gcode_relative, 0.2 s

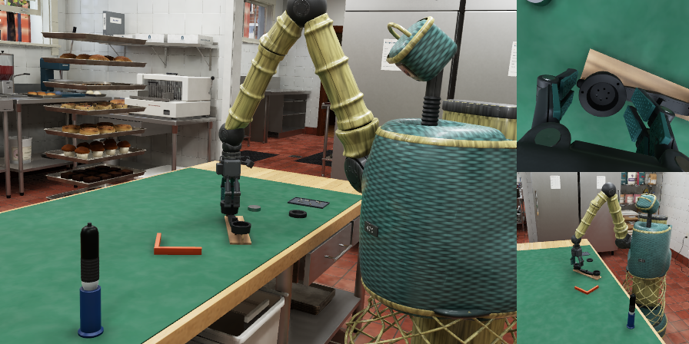R 418 -526 75, -2 -1 -100, 17 99 -1, 80. Base. Camera 975 1100 523, -37 -91 -20, -93 36 5

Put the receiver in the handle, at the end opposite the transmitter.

G91 G1 X-1.1 Y-0.7 Z11.6 A0.0 B0.0 C0.0 S83.9
